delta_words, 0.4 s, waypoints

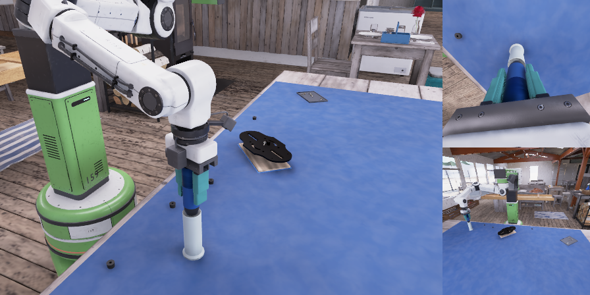R -57 399 577, -1 100 0, 74 1 -67, 35. Base. Camera 557, 0 46 89, 100 0 0

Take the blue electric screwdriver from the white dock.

R left 1 up 38 tipaway 0 close 10 B500500500
